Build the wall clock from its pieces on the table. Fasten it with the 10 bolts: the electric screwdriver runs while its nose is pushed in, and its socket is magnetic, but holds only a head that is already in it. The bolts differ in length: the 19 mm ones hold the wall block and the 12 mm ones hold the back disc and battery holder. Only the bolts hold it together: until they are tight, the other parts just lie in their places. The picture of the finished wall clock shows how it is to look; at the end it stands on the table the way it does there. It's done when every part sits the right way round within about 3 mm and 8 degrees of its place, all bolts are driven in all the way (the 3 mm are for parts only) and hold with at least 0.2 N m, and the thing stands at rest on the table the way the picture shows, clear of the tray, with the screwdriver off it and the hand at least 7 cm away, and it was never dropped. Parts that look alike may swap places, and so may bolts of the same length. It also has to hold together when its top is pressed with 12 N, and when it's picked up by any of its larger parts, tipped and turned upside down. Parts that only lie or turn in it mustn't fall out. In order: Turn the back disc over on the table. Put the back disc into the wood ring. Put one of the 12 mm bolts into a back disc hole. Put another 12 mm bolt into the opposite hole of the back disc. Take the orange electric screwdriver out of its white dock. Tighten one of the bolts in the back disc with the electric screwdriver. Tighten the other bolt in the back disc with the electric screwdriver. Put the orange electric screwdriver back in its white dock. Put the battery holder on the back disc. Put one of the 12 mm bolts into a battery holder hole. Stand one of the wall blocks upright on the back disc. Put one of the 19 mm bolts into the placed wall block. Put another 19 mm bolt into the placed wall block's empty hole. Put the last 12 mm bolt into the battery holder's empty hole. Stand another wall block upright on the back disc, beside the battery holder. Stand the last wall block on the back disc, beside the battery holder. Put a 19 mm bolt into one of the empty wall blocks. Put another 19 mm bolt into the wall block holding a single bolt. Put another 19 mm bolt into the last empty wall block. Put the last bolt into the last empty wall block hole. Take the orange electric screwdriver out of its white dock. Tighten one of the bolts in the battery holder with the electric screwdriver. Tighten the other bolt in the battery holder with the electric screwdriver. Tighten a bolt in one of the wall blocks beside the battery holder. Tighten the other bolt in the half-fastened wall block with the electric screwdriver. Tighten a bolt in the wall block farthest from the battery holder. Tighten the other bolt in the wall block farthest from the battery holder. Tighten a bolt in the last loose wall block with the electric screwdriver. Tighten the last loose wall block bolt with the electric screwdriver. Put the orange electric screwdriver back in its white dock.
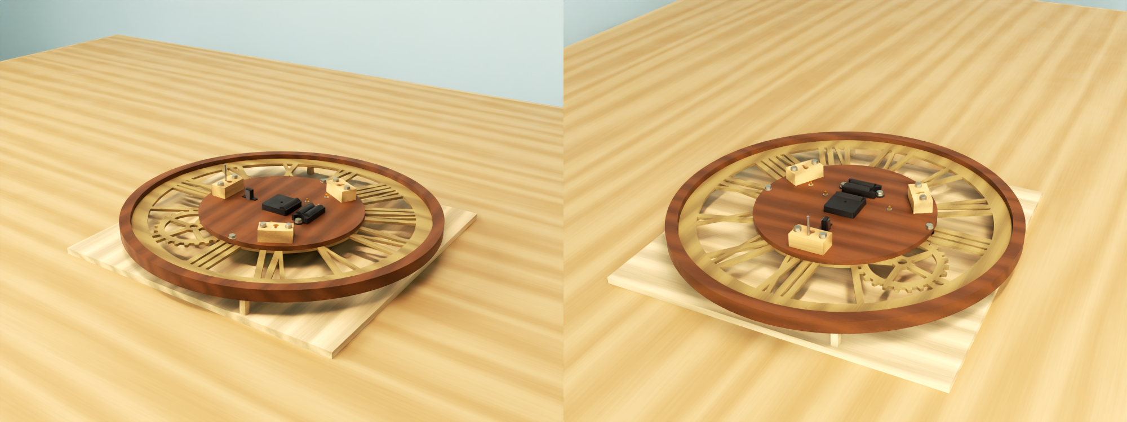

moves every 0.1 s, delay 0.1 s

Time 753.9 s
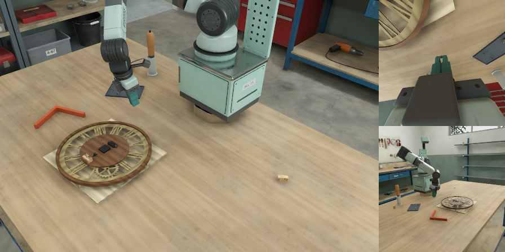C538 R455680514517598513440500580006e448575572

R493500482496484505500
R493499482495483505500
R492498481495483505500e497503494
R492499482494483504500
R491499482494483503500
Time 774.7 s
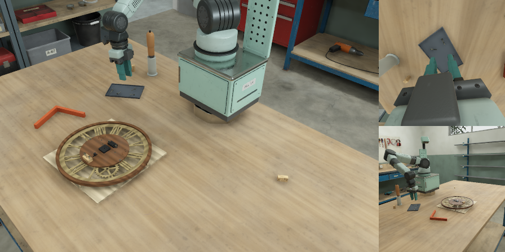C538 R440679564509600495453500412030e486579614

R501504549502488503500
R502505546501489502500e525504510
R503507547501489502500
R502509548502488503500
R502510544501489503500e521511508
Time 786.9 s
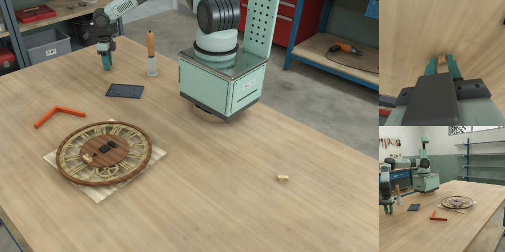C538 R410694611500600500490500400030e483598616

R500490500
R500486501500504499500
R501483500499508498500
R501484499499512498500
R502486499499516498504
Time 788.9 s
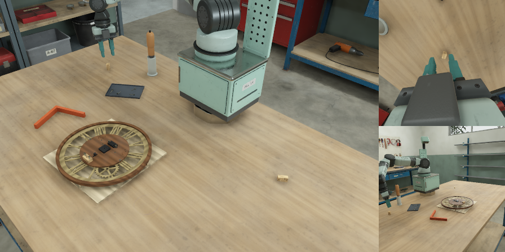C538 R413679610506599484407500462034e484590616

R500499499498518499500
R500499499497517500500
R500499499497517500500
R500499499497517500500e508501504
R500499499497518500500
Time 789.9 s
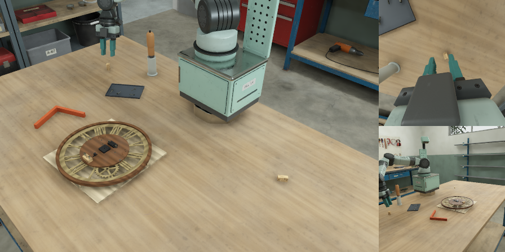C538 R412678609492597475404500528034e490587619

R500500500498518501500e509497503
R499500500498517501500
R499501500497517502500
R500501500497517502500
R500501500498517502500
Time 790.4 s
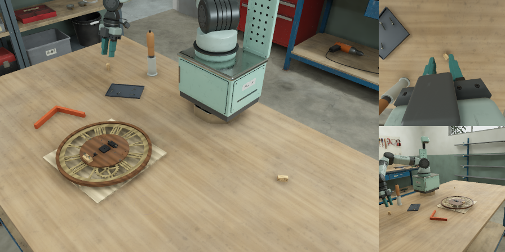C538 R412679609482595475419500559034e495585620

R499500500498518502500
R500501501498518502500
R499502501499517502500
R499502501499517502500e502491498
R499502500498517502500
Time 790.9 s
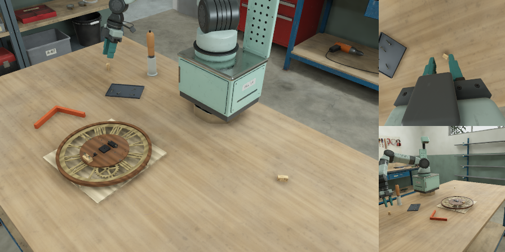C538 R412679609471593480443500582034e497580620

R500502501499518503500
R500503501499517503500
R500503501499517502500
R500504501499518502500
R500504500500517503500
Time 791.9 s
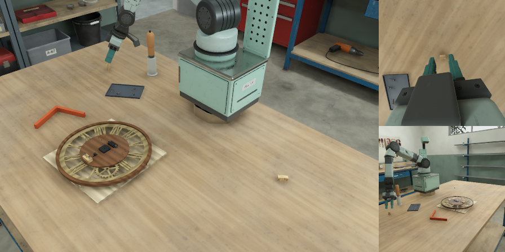C538 R412685611455589502504500600034e480562603

R500504501500504500500
R500502501
hold
hold
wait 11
R500502500
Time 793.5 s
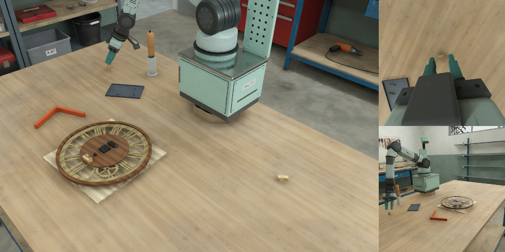C538 R412686611455589504509500600034e474561598

R500504499500501500500
R500509499
R500513499500501500500
R501515499
R501514499500501500500
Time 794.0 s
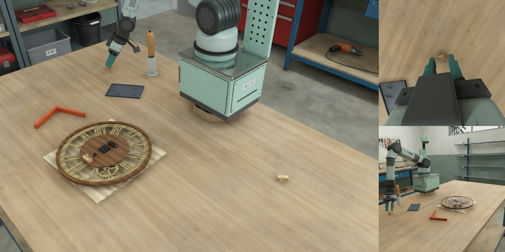C538 R412691611455589505511500599034e471564597

R501511500
R500508499
R500505500
R500503500
hold
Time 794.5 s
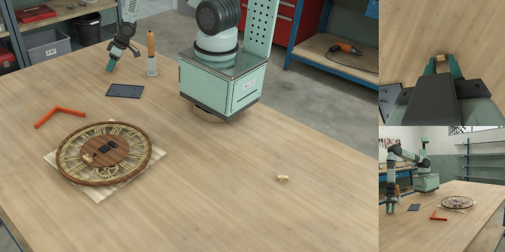C538 R412696610455589505512500599034e468568596

hold
R500500500500500500466
hold
hold
hold
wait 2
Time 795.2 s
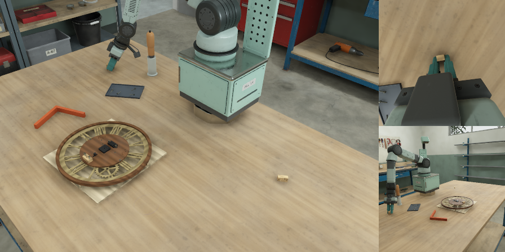C538 R412696610455589505512500599016e468568596

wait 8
R500499500
R500498500500499499500
R500496500500497496500
R500496500499494493500
R500498501499492489500
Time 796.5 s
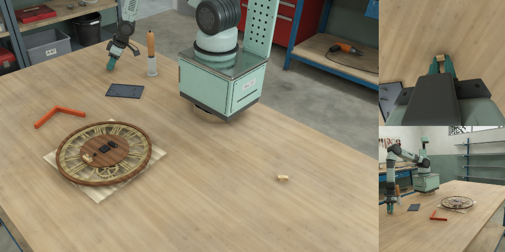C538 R412695610459591504508500600016e469567597

R500499502500490487500
R500497502500489487500e516517519
R500497502500489486500
R500499502501490486500
R500499501502490486500
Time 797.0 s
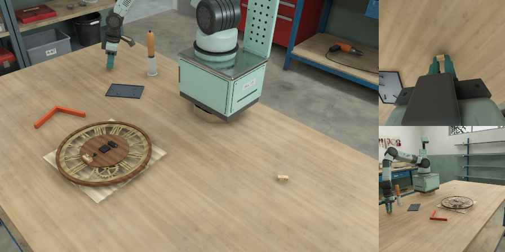C538 R412694611482598498489500599016e478574608

R500499500502489486500
R501499501503489486500
R501499501503490487500e484511491
R500498501504490487500
R500499501505489486500
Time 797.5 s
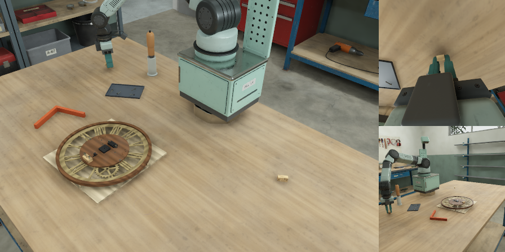C538 R413693612507600502469500595016e470580604

R499499501505489487500
R499500501506489487500
R500500501507489487500
R499500501507489488500
R499500501507490488500
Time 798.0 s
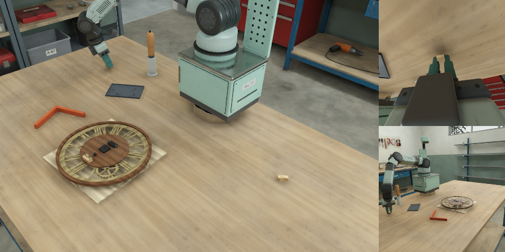C538 R412693612529594517450500587016e459586595

R499500501508490488500
R499499501508489488500
R500500501509489489500e486513483
R500500500509489489500
R500501500509489489500
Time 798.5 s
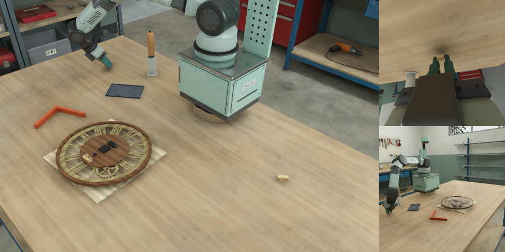C538 R412693612543582538434500575016e451593585

R498500501510489490500
R498500500511489491500
R498500500511489491500
R499500500511490491500
R500501500511490492500
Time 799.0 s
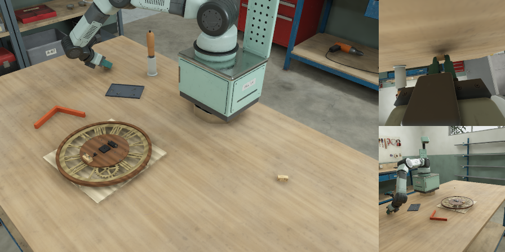C538 R411693613546564562420500559016e444599574

R499501500511489493500
R499502499510490494500
R500503499508493495500
R500503500505496497500
hold
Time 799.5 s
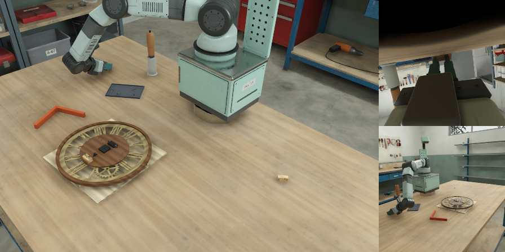C538 R411694613540546579411500545016e441604564

R500502499
hold
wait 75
R500501500500500500518
hold
hold
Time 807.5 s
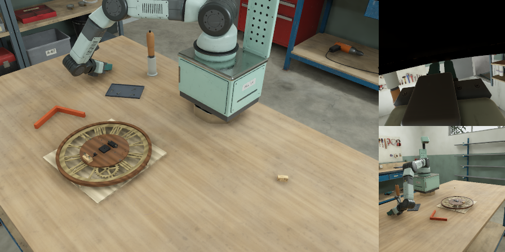C538 R411694613540545580411500545016e441606563

R500501500499500500500
hold
hold
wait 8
R500499500
hold
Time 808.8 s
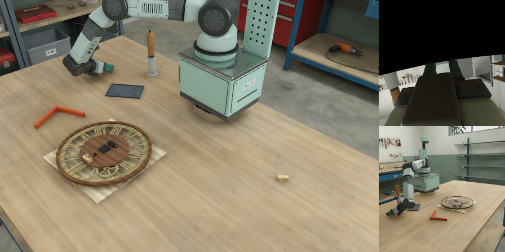C538 R411694612540546580411500545034e441606563

R500496500
R500493500
R500490501499498501500
R499489501498496501500e503480507
R498491501496493502500
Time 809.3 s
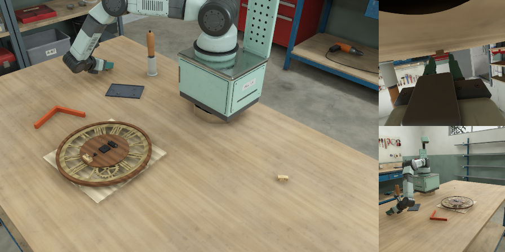C538 R411691613537547580410500543034e441602564

R498494501493490503500
R498497501491487503510
R498499501490486503500
R497499500490485503500
R497499499490485502500
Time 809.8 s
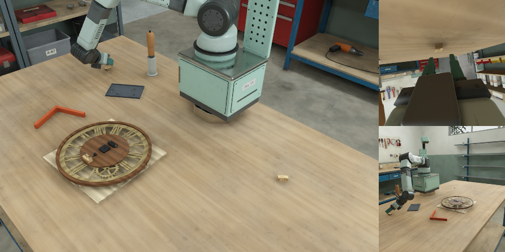C538 R410688613518560578402500522044e444587569

R497500500490486501500
R497500500490486501500e513481516
R498500500489485501500
R498501499489486500500
R499500499490486499500
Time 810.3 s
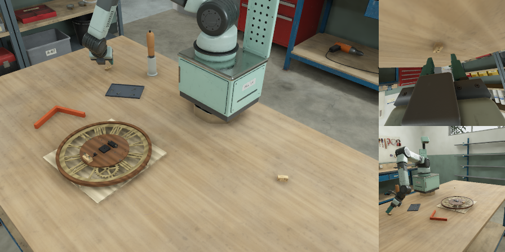C538 R409689613496574567400500494044e450575576

R499500499490485499500
R499500499489485499500
R499501498490486498500
R499500499490486497500
R500501499490486496500e514495515
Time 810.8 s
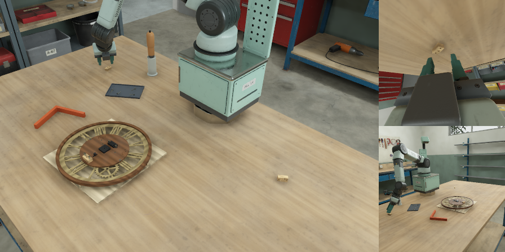C538 R408689612484585551405500470044e457568583

R500501499490485496500
R501501499491486496500
R501500499491486495500
R501500499492486494500
R500501499492485494500
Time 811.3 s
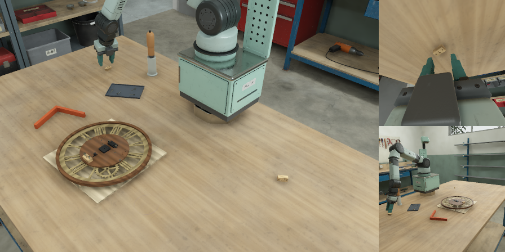C538 R408689612481594528418500443044e464566591

R501501499492485494500
R502501499492485493500
R502501499493485493500
R502502499493485493500
R502502499493485492500
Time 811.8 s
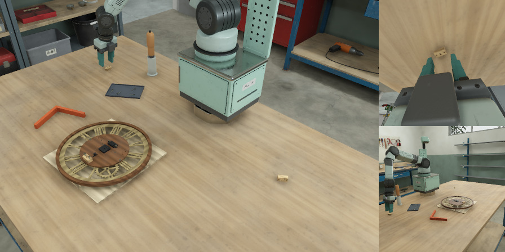C538 R409689611488599510437500423044e473573604

R503502500494487492500
R503503500495489493500
R502503500497491495500
R501502500499495497500
R500501500499498499500
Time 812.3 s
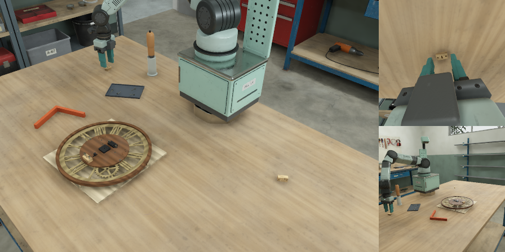C538 R410691611499600500454500411044e475582608

hold
hold
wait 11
R500501500
R500503500
R500507500
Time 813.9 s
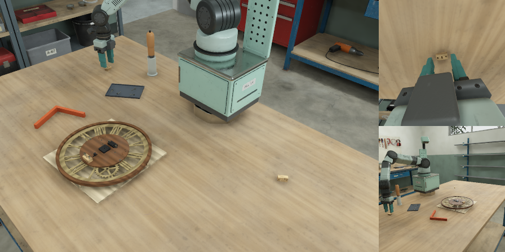C538 R410691611500600499455499411044e475583608

R500511499500499500500
R501512499
R501509500
R500506501
R500504500
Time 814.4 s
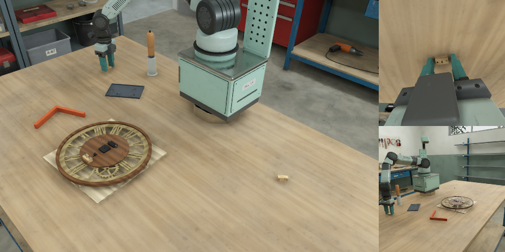C538 R410696611500600499456499410044e474586608

R500502500
hold
hold
R500500500501500500460
R500500500501500500460
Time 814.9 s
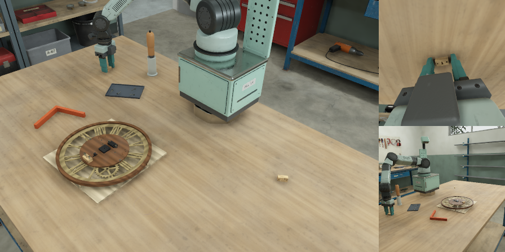C538 R410697611500600499456499410044e473587608

R500500500500500500460
R500500500500500500462
hold
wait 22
R500499500
R500497500
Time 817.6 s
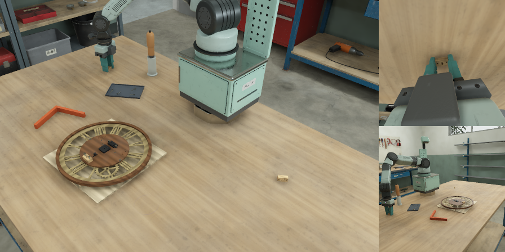C538 R410697611500600500456500410030e473586608

R500493499e504497502
R501488496
R504485487500499500500
R506483476
R508484466499498500500
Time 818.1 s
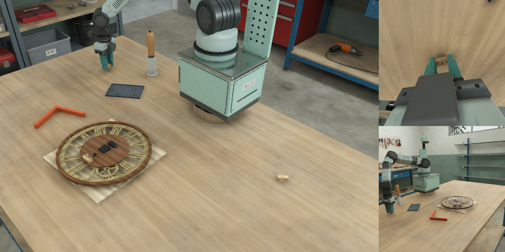C538 R411693609500600500456500410030e474582608

R510486458499498499500
R510489453500498499500
R509491453500497500500e493480485
R510492452499497500500
R511494452499498500500
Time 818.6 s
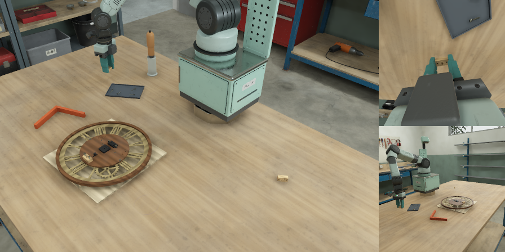C538 R417685586500600500460500408030e472569601

R512495451500498500500
R513496452500497500500
R512497453e487489478
R511497451500498499500
R512496451500497499500
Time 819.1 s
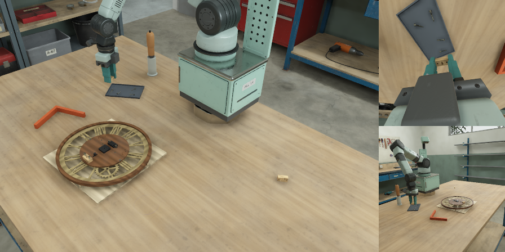C538 R424683559500600500464500407030e466560589

R512496451499497500500
R512497451499497500500e486494471
R512497451500498500500
R511497453500498500500e486496470
R511497454500498500500
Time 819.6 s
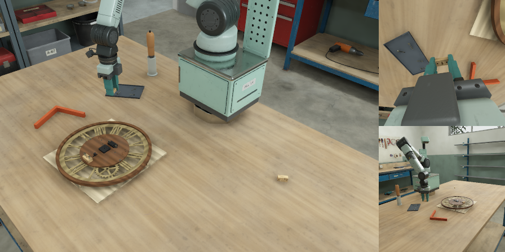C538 R431681533500600500468500405030e458555572

R512497455500497500500
R512498455e489500470
R513499453499498500500
R512499451499497500500
R511499451500497500500
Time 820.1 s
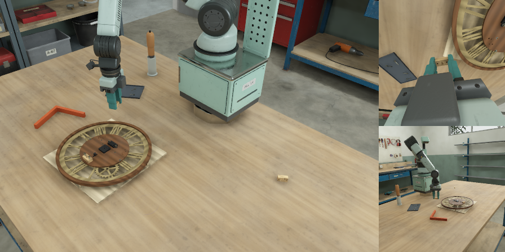C538 R439680508500600500472500404030e452555554

R512499450500498500500e491507464
R512500451500498500500
R511500453500497500500
R512501453499497500500
R512503454499498500500
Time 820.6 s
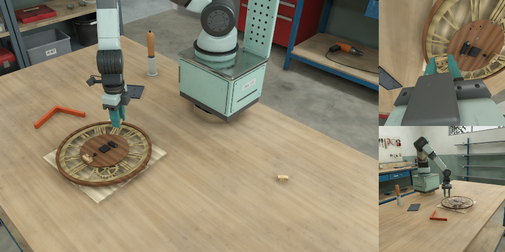C538 R446679481500600500477500403030e448558534

R511507455500498500500e495516465
R510511461500498500500
R507514473
R504515485
R502511493
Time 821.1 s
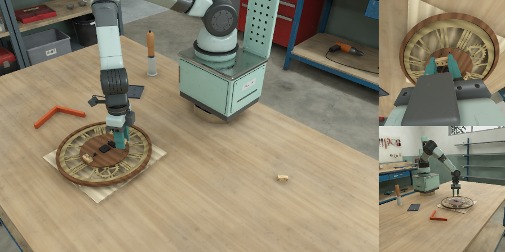C538 R452684460500600500481500402030e447566516

R500506498
R500502500500499500500
hold
hold
hold
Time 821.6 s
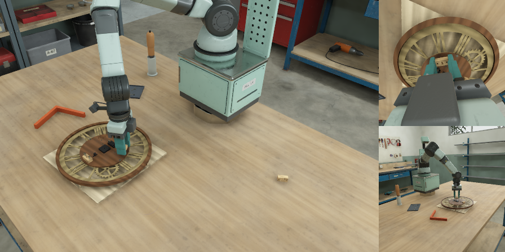C538 R452687458500600500481500402030e446569514

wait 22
R500501500
R499502500
R499503500
R500504500
R500504500
R500504500
